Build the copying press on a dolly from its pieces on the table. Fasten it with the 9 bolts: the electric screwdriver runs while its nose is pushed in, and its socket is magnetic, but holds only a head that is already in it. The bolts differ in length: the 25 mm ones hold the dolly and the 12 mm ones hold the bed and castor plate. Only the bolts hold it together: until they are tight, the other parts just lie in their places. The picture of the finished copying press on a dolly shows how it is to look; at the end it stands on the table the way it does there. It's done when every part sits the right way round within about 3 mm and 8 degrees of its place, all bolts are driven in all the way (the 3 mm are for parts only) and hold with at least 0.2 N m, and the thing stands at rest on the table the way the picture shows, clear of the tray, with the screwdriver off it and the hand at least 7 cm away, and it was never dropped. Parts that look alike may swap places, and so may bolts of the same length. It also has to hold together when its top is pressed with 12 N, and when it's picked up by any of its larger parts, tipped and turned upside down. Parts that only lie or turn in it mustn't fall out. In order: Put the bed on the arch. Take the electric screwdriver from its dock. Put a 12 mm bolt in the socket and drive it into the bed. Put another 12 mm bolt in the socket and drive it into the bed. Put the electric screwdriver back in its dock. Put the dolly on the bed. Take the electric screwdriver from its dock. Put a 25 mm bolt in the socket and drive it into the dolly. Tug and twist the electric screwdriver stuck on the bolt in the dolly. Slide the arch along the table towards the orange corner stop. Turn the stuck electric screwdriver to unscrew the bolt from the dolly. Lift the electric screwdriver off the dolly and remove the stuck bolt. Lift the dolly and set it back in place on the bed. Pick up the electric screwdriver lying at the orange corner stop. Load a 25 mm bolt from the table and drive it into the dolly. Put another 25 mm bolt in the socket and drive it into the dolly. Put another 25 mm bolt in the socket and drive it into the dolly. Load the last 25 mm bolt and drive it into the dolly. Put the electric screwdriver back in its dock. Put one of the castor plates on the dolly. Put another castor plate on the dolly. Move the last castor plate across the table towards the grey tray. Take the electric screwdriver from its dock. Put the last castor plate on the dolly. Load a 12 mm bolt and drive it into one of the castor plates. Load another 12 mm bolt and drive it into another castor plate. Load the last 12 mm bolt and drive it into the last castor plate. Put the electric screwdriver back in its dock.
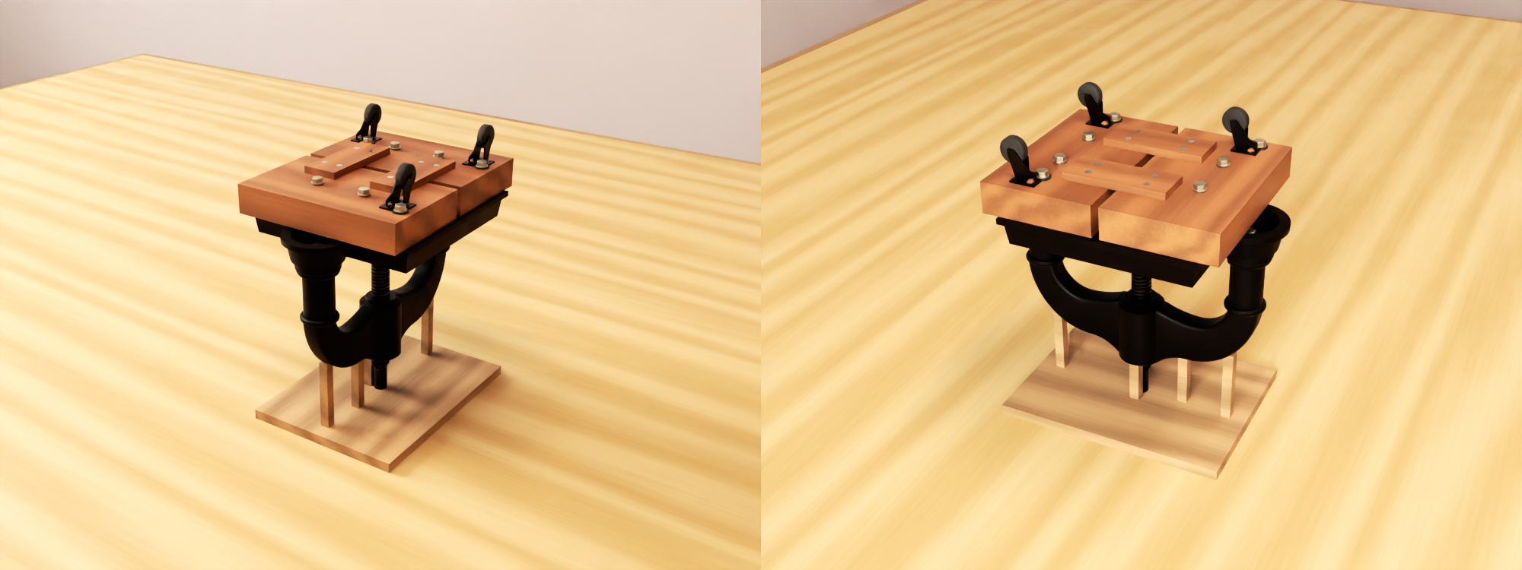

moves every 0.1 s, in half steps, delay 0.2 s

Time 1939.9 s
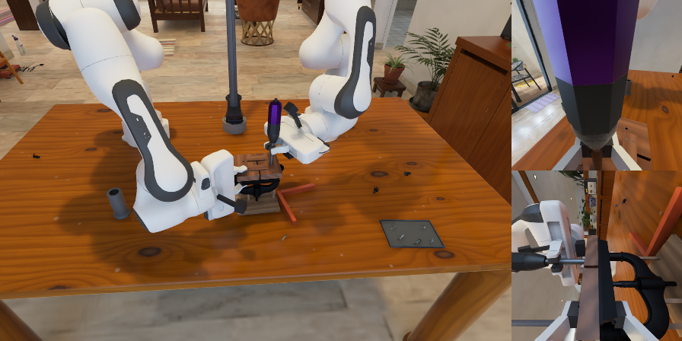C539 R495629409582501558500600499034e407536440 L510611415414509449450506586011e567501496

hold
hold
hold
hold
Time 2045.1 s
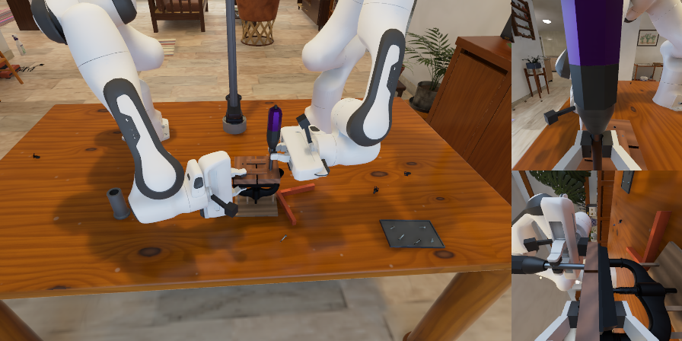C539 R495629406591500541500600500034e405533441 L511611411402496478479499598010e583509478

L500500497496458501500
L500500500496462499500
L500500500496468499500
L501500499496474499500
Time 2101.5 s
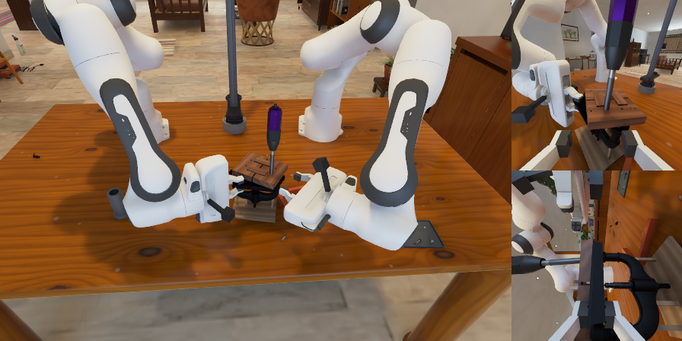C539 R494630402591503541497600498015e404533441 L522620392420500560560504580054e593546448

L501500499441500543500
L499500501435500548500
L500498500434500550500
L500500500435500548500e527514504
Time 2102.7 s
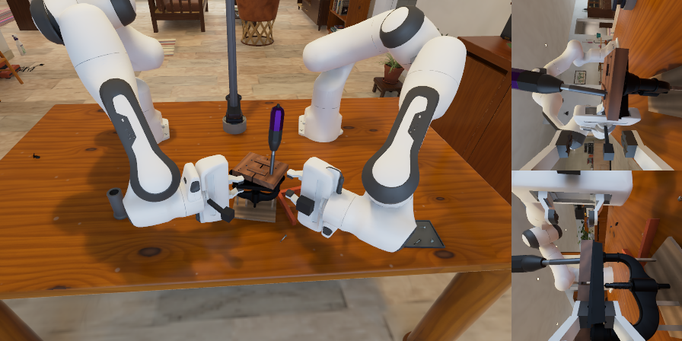C539 R494630402591503541497600498015e404533441 L522621392420500560501600501054e605553450

L499526501
L500530500
L501530499
L500524500
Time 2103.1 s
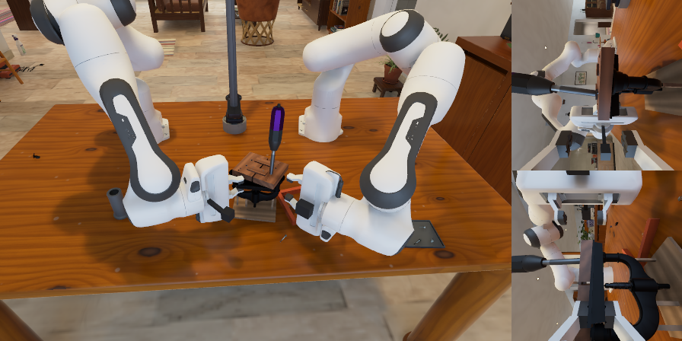C539 R494630402591503541497600498015e404533441 L522625392420500560500600500054e605555449

L500514500
L500508500
hold
hold
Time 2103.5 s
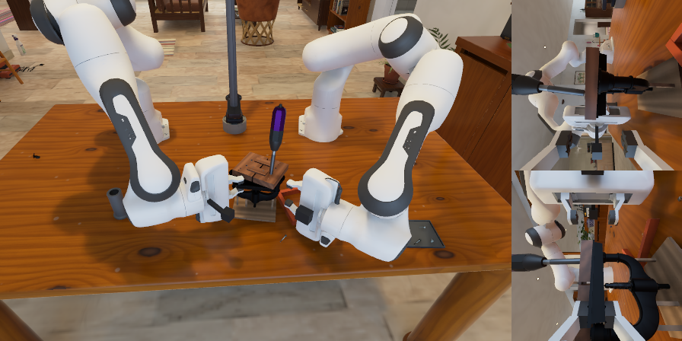C539 R494630402591503541498600498015e404533441 L522629392420500560500600500054e604558448

hold
hold
hold
hold
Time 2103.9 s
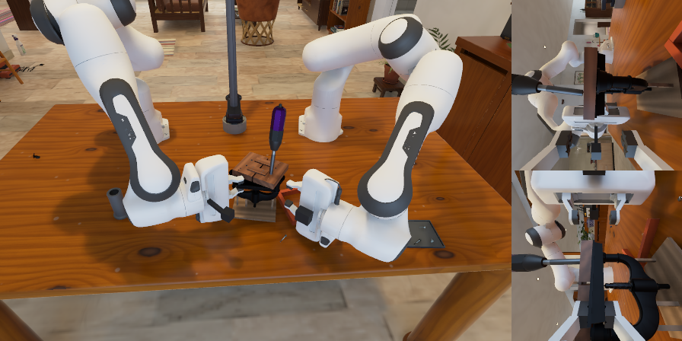C539 R494630402591503541497600498015e404533441 L522630392420500560500600500054e604559447

hold
hold
hold
hold
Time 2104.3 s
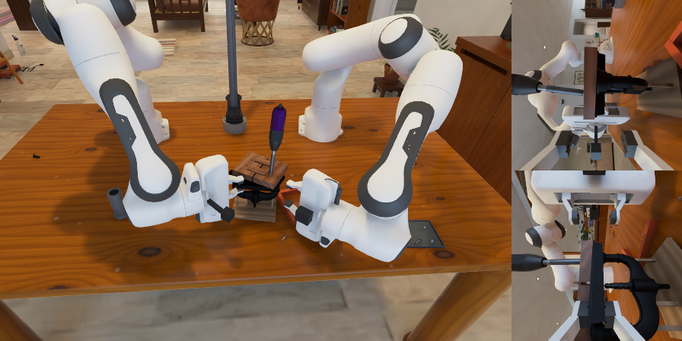C539 R494630402591503541498600498015e404533441 L522630392420500560500600500054e604559447

hold
hold
hold
hold
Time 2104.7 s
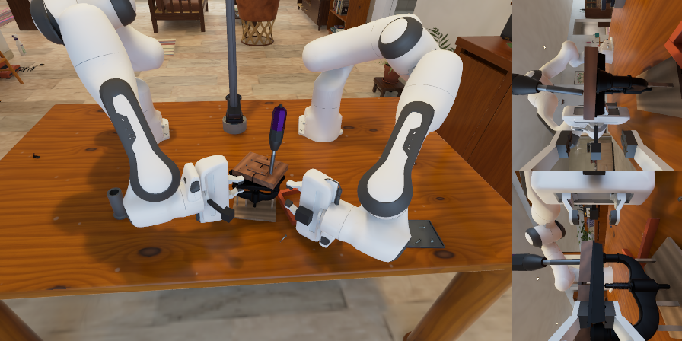C539 R494630402591503541498600498015e404533441 L522630392420500560500600500054e604559447

hold
hold
hold
hold
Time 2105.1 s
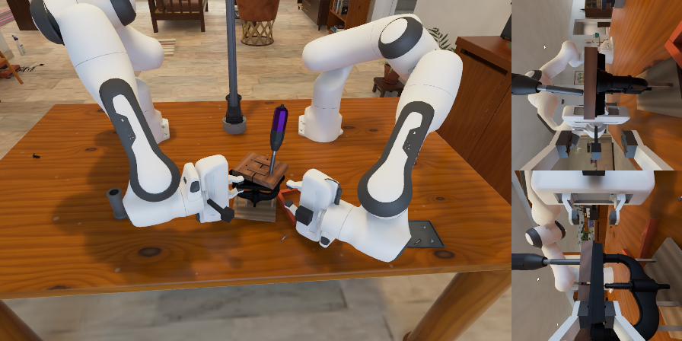C539 R494630402591503541498600498015e404533441 L522630392420500560500600500054e604559447

hold
hold
hold
hold
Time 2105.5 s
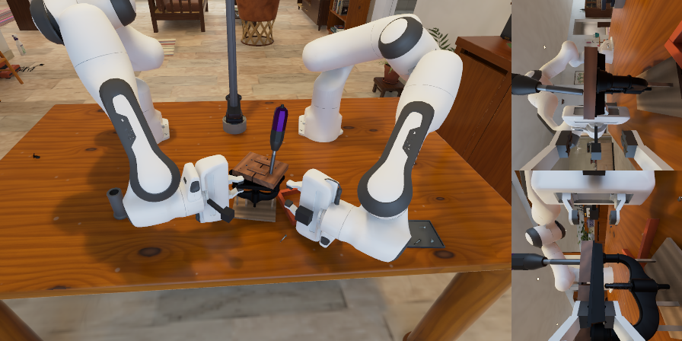C539 R494630402591503541497600498015e404533441 L522630392420500560500600500054e604559447

hold
hold
hold
hold
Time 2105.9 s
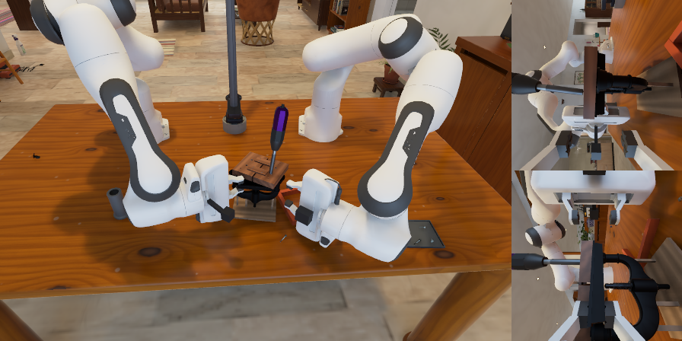C539 R494630402591503541498600498015e404533441 L522630392420500560500600500054e604559447

hold
hold
hold
hold
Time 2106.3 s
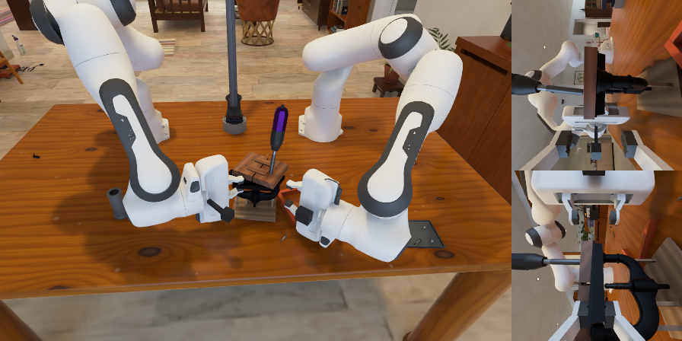C539 R494630402591503541498600498015e404533441 L522630392420500560500600500054e604559447

hold
hold
hold
hold
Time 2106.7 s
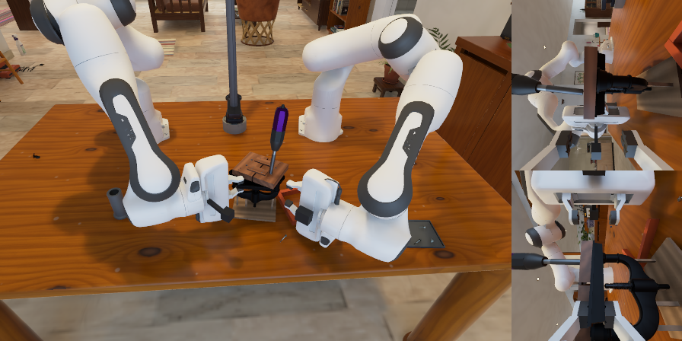C539 R494630402591503541497600498015e404533441 L522630392420500560500600500054e604559447

hold
hold
hold
hold
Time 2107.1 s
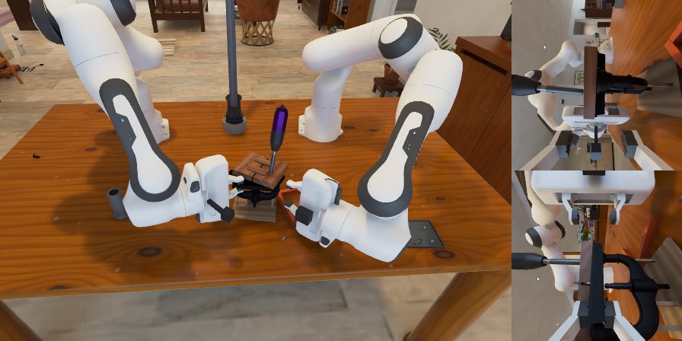C539 R494630402591503541497600499015e404533441 L522630392420500560500600500054e604559447

hold
hold
hold
hold
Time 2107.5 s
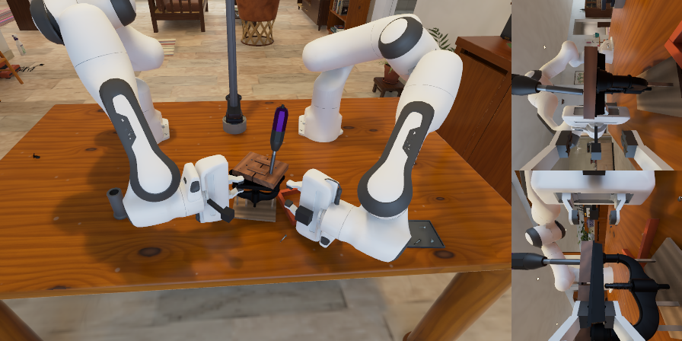C539 R494630402591503541497600498015e404533441 L522630392420500560500600500054e604559447

hold
hold
hold
hold
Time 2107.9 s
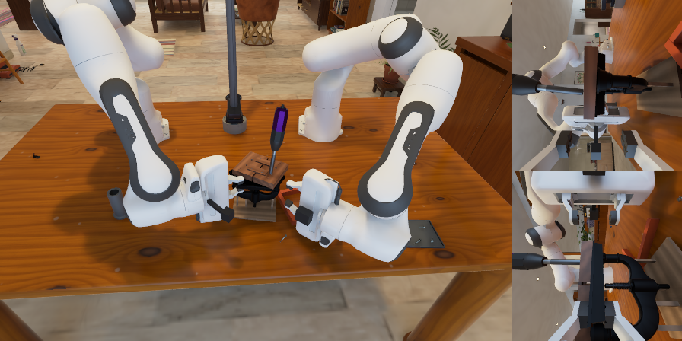C539 R494630402591503541497600498015e404533441 L522630392420500560500600500054e604559447

hold
hold
hold
hold
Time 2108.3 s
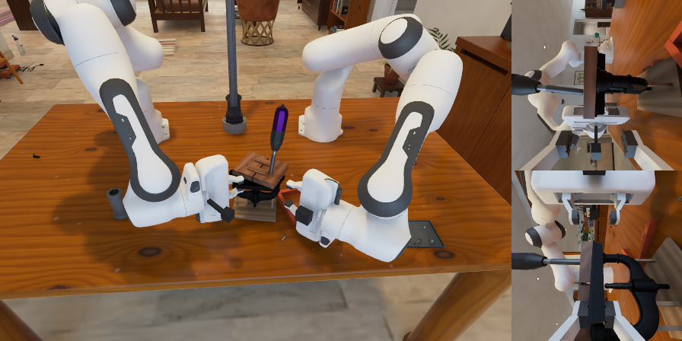C539 R494630402591503541498600498015e404533441 L522630392420500560500600500054e604559447

hold
hold
hold
hold
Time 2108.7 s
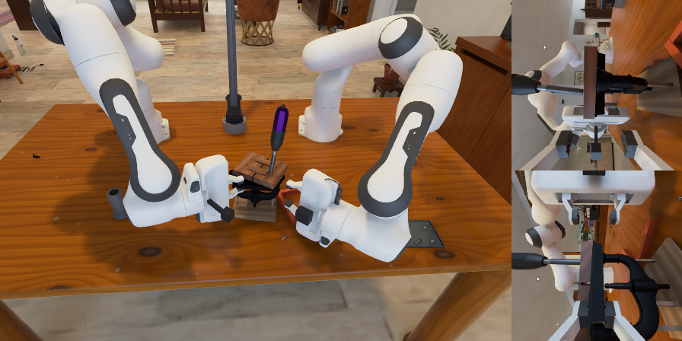C539 R494630402591503541498600498015e404533441 L522630392420500560500600500054e604559447

hold
hold
hold
hold
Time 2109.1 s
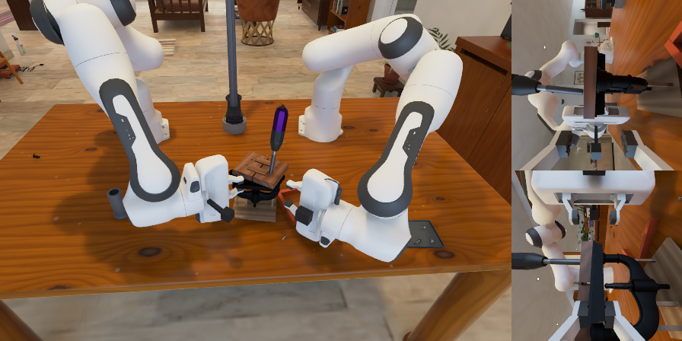C539 R494630402591503541498600498015e404533441 L522630392420500560500600500054e604559447

hold
hold
hold
hold
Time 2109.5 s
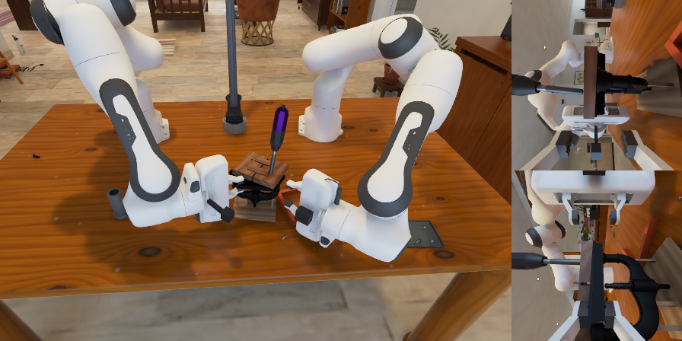C539 R494630402591503541498600498015e404533441 L522630392420500560500600500054e604559447

hold
hold
hold
hold
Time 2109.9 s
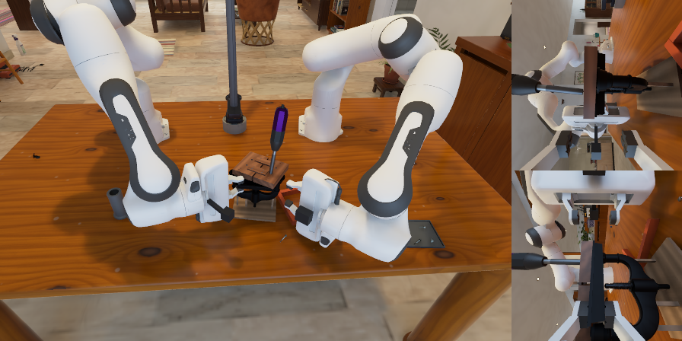C539 R494630402591503541498600499015e404533441 L522630392420500560500600500054e604559447

hold
hold
hold
hold
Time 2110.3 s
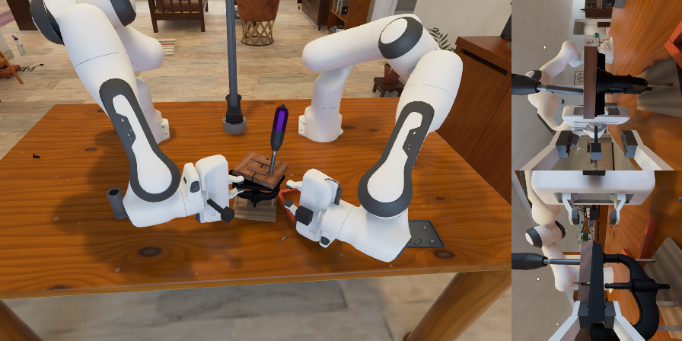C539 R494630402591503541498600498015e404533441 L522630392420500560500600500054e604559447

hold
hold
hold
hold
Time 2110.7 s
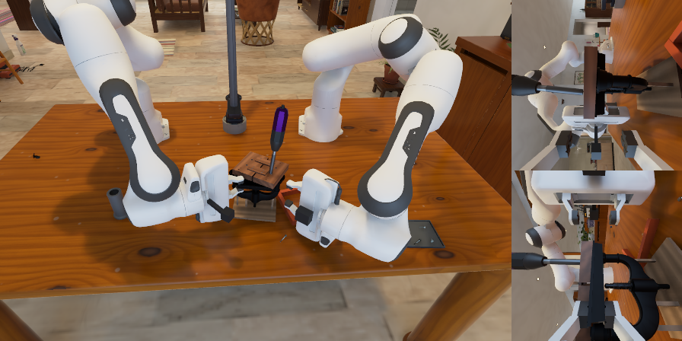C539 R494630402591503541498600498015e404533441 L522630392420500560500600500054e604559447

hold
hold
hold
hold
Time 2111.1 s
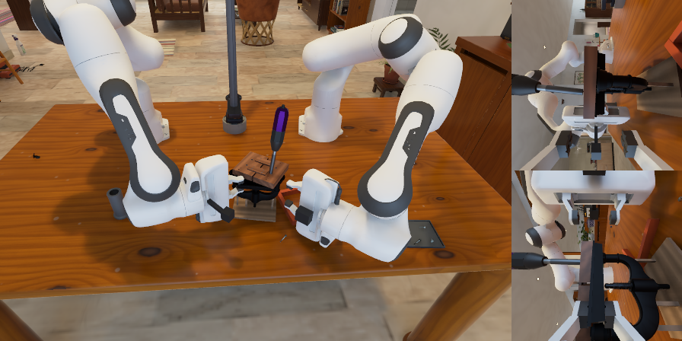C539 R494630402591503541498600498015e404533441 L522630392420500560500600500054e604559447

hold
hold
hold
hold
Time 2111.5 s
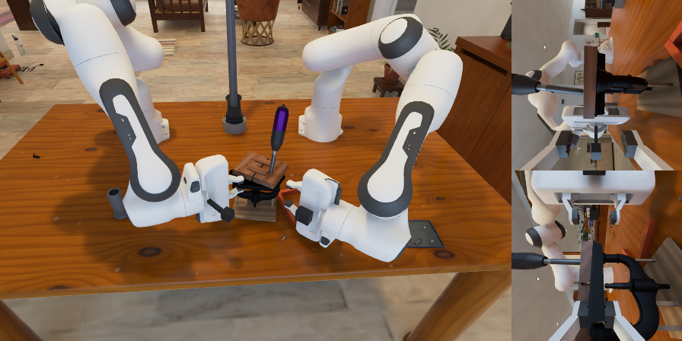C539 R494630402591503541498600498015e404533441 L522630392420500560500600500054e604559447

hold
hold
hold
hold
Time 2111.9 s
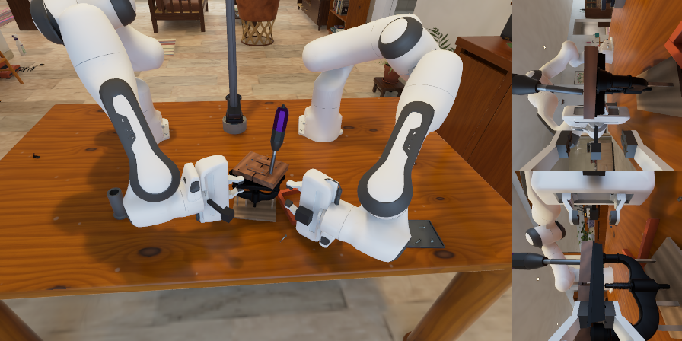C539 R494630402591503541498600498015e404533441 L522630392420500560500600500054e604559447

hold
hold
hold
hold
